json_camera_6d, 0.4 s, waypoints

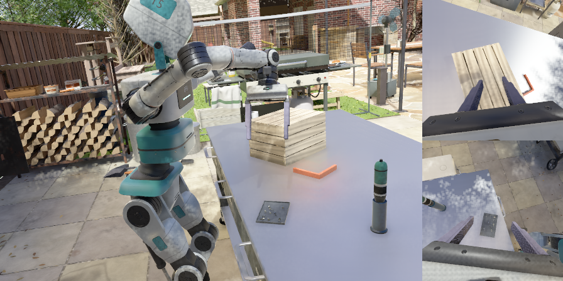R 183 -15 1153, -3 99 -11, -95 1 32, 110. L 322 -220 1703, 59 78 22, 37 -2 -93, 55. Base. Camera 1380, -11 -95 -29
{"right": {"position": [0.183, -0.015, 1.153], "rotation": [-0.315, -0.117, -0.942, -0.949, 0.011, 0.316], "gripper": 0.110}, "left": {"position": [0.322, -0.220, 1.703], "rotation": [0.716, -0.631, 0.299, 0.372, -0.017, -0.928], "gripper": 0.055}, "base": [0.000, 0.000, 0.000]}

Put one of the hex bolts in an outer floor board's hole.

{"right": {"position": [0.183, -0.015, 1.153], "rotation": [-0.325, -0.120, -0.938, -0.945, 0.009, 0.326], "gripper": 0.111}, "left": {"position": [0.322, -0.220, 1.704], "rotation": [0.721, -0.628, 0.292, 0.363, -0.016, -0.931], "gripper": 0.055}, "base": [0.000, 0.000, 0.018]}
